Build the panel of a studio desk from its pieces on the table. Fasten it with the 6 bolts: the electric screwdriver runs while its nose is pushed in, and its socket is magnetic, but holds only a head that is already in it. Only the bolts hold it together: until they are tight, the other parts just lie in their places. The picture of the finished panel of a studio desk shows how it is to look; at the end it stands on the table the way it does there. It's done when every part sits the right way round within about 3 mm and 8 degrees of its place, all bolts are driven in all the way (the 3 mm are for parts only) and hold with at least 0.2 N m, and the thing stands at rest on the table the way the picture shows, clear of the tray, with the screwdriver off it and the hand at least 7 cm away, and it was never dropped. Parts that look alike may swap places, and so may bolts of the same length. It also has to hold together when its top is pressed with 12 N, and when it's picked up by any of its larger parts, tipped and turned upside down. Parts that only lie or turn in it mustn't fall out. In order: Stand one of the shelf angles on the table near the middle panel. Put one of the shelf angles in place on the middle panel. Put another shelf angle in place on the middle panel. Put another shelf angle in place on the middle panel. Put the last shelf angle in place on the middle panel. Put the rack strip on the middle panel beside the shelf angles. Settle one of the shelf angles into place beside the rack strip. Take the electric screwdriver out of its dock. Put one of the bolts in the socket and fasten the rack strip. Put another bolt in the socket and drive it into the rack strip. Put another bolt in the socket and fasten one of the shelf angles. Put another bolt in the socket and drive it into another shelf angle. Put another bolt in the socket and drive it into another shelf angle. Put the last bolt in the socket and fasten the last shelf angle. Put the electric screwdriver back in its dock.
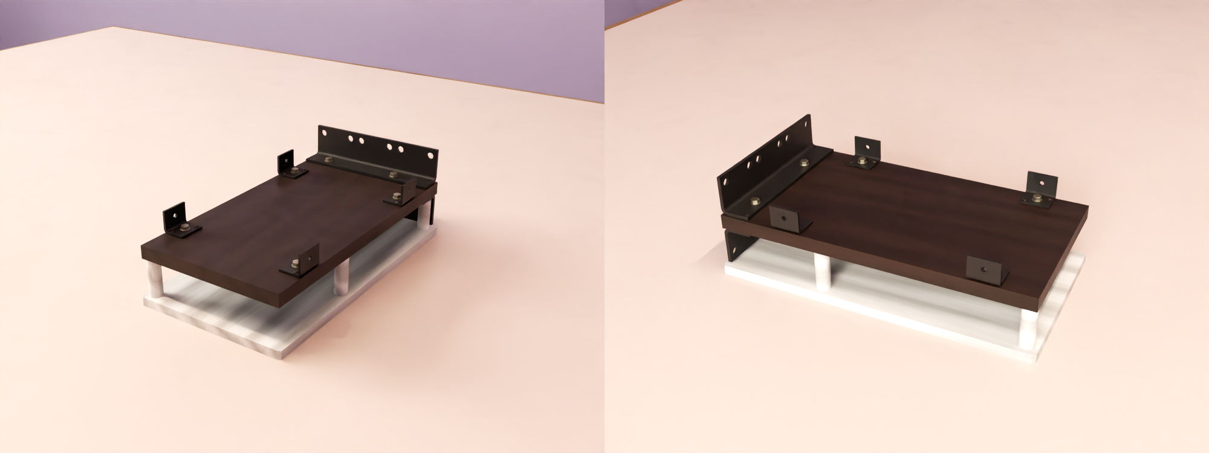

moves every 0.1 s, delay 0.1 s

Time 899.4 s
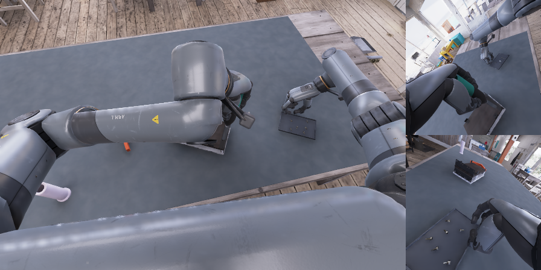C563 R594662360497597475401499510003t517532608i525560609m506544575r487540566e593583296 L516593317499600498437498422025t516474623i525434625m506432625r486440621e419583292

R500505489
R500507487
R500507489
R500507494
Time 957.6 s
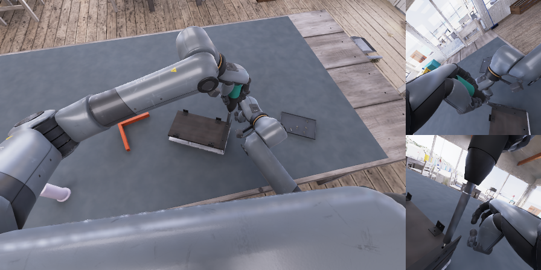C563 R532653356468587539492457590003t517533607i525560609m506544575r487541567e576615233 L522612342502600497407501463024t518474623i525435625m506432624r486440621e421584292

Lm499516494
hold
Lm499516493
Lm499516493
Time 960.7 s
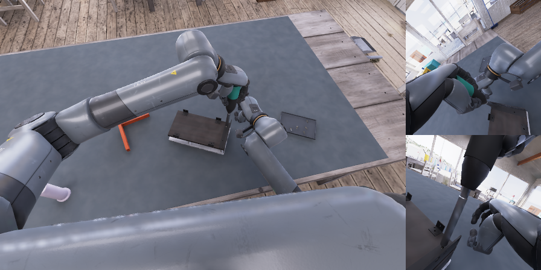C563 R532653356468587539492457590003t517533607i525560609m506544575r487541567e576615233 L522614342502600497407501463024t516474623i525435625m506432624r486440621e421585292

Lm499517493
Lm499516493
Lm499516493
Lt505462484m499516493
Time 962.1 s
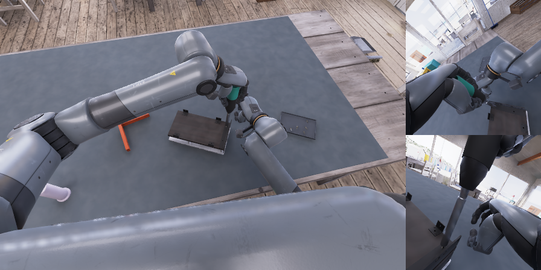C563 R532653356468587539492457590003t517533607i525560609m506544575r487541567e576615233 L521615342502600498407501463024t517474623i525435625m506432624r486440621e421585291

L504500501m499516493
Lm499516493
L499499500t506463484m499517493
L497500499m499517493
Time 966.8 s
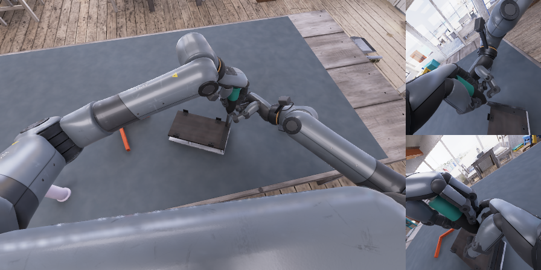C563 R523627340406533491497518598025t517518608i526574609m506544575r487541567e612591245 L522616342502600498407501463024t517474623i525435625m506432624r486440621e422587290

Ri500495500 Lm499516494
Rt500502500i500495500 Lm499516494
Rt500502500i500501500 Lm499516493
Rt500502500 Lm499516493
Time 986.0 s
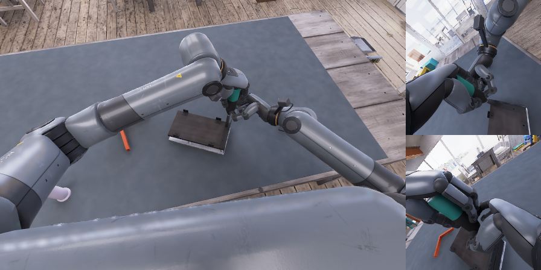C563 R523628340406533491497518598013t517528607i526569609m506545563r486543556e611592244 L522617343498600498407498463025t517474623i525433624m506432624r486439621e424588291

Rt500498500i500501500 L500500500
Rt501497501i500502499 Lt506459481
Ri500502500
Rt501492501i501507500m500499504r500499504
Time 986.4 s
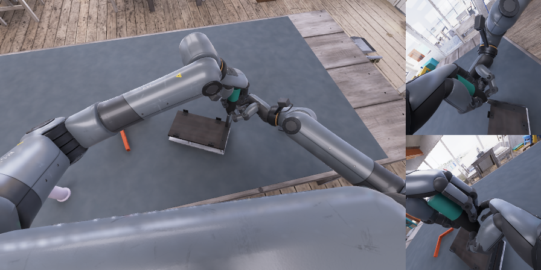C563 R523629340406533491497518598017t517525607i526572609m506545563r486543556e611592244 L522617343498600498407498463025t519474623i525432625m506432624r486439621e424588291

Rt500491500i500505500m500498507r500497506
Rt500493500m500498507r500498507
Rm500500506r500499506
R506498501m500501505r500500504 Lt505460481
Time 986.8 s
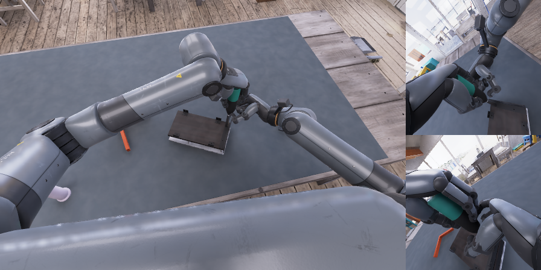C563 R523629340406533491497518598027t517517607i527577609m506543570r487540563e611592244 L522617343498600498407498463025t519474623i525432625m506432624r486439621e424588291

R515494502r500500503
R520493496501502498500 Lm500513495
R519496484502504496500 Lt504460482
R511501472502507494500t500506500i499495500e496498458
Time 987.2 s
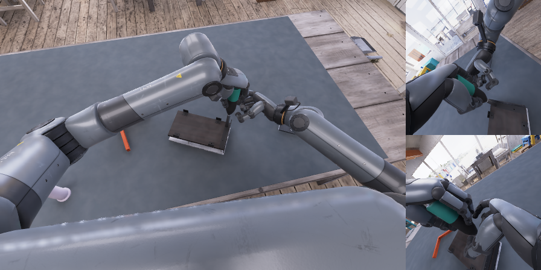C563 R529627339407535493499517599028t517516608i527577609m506544574r487540566e615587238 L522617342498600498407498463025t519474623i525432625m506432624r486439621e424588290

R502506464503509491500t500511500i499489500
R492509462504511490500t500511500i499488500
R479512469505512490500t500508500i499488500
R468514481504511490500t500505500i499495500
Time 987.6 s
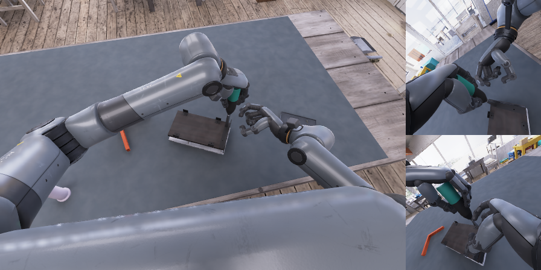C563 R529630325412547508516511598012t517526608i526566609m506544575r487540567e597596212 L522617343498600498407497463025t518474623i525432625m506432624r486439621e424588291

R460515495503509491500t500504500i499496500
R456516504502508493500t501500500
R455516507502507494500t501502497i499491496m500500499r500500499e438517498
R455515508503506494500t502511494i499485492m500500497r500500497e453511505 Lt504460482
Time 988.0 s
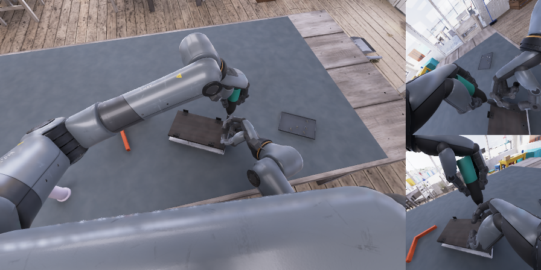C563 R512637323421557522530505595006t517530608i525560609m506544575r487540567e565606204 L522617343498600498407498463025t518474623i525432625m506432624r486439621e424588291

R457515509503506494500t502516492i499484490e458508508
R464516513502505495500t499498503i500507504m500500502r500500501e465508513
R477518521501503496500t499495504e484513524 Lm500514494
R490519523501502498500e501514528
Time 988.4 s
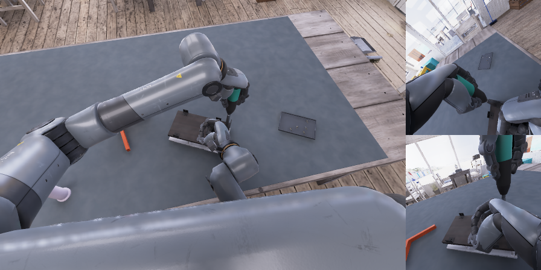C563 R495644329428562530537499593000t518536605i525553606m506544574r487540565e552611211 L522617343498600498407498463025t517473623i525432625m506432624r486439621e424588291

R498519515r500500501e508509519
R501517505e507504509
R501509500 Lt506460482
hold
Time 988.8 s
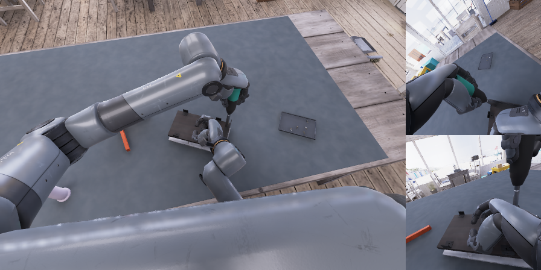C563 R493652334429563531538498592003t517532608i525560609m506544575r487540567e554613217 L522617343498600498407498463025t517473623i525432625m506431624r486439621e424588290

hold
hold
hold
hold
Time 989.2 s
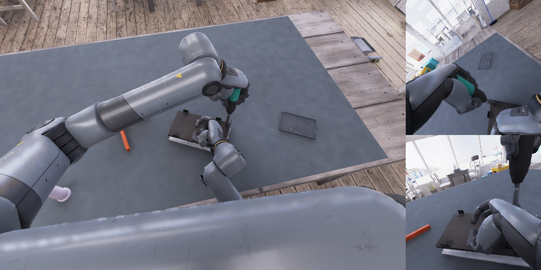C563 R493652334429563531539498592003t517532608i525560609m506544575r487540567e554613217 L522617343498600498407498463025t517473623i525432625m506431624r486439621e424588290

R500501500
R500502500
R500502500
R500502500
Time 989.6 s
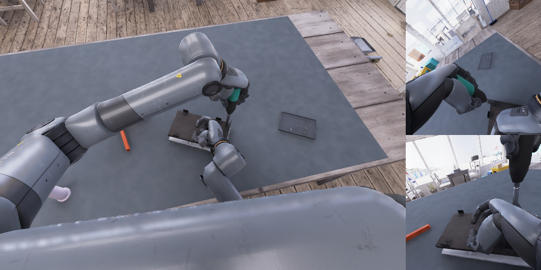C563 R493653334429563531539498592003t517532608i525560609m506544575r487540567e554613217 L522617343498600498407498463025t517473623i525432625m506431624r486439621e424588291

R500503500 Lm500515494
R500503500
hold
hold
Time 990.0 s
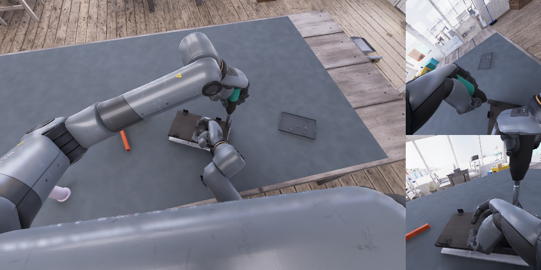C563 R493654334429563531539498592003t517532608i525560609m506544575r487540567e553613217 L522617343498600498407498463025t517473623i525432625m506432624r486439621e424588291

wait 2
Re486497494
R500501500
R500502500
R500502499
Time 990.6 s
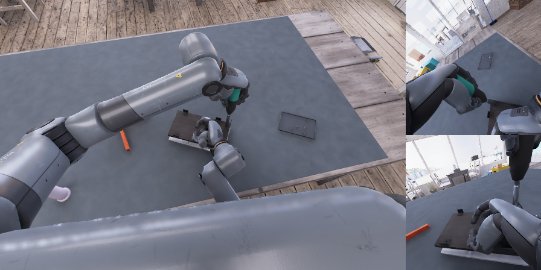C563 R494654334429563531539498592003t517532608i525560609m506544575r487540567e550613215 L522617343498600498407498463025t517473623i525432625m506431624r486439621e424588291

R500502500
R500503500
hold
hold
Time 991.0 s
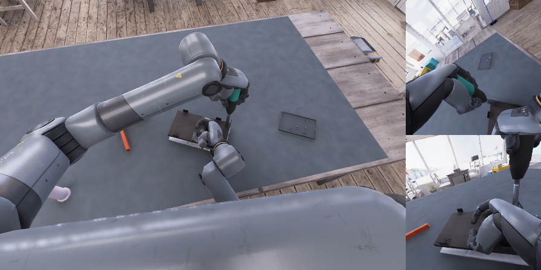C563 R493654334429563532539497592003t517532608i525560609m506544575r487540566e549613215 L522617343498600498407498463025t517473623i525432625m506431624r486439621e424588291

R500503500
hold
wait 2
Rr500500501e491498497
hold
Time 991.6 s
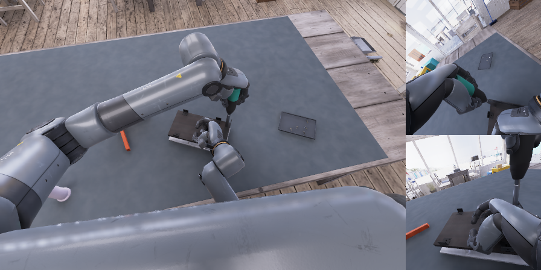C563 R493654334429563532538497592003t517532608i525560609m506544575r487540566e547612215 L522617343498600498407498463025t517473623i525432625m506431624r486439621e424588291

hold
hold
hold
hold
hold
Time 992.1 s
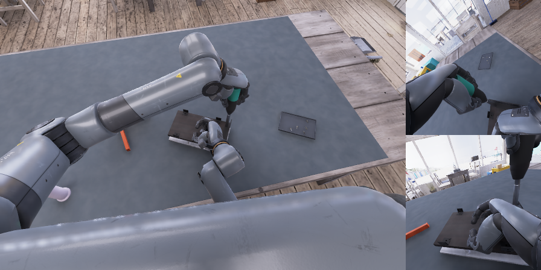C563 R493654334429563532539497592003t517532608i525560609m506544575r487540567e546612215 L522617343498600498407498463025t517473623i525432625m506431624r486439621e424588291

hold
Rr500501500
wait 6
Rr500500501
hold
Lt507460482
hold
hold
hold
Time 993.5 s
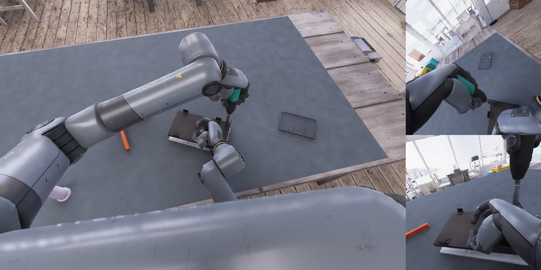C563 R493654334429563532539497592003t517532608i525560609m506544575r487540567e546612214 L522617343498600498407498463025t518473623i525432625m506432624r486439621e424588291

Lt505460482
hold
hold
hold
hold
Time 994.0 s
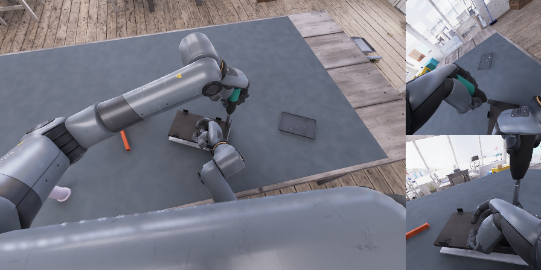C563 R493654334429563532539497592003t517532608i525560609m506544575r487540567e546612214 L522617343498600498407498463025t518473623i525432625m506432624r486439621e424588291

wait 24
Lt505461482
hold
hold
hold
hold
hold
hold
hold
hold
hold
hold
hold
Rr500501500 L500498501
L500495501
